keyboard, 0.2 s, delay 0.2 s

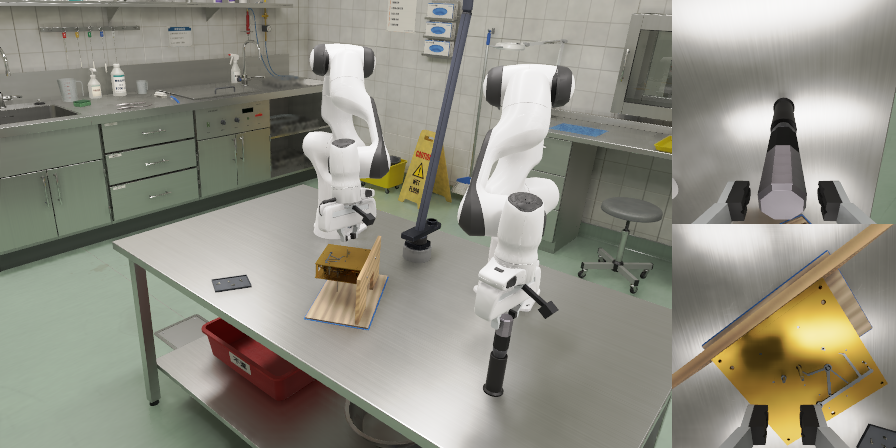R 58 666 1498, 9 99 -14, -77 -2 -63, 24. L 398 656 1049, 0 100 1, -76 1 -65, 52. Camera 858, 1 39 92, 100 -3 0

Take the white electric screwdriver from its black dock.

L> f5 w1
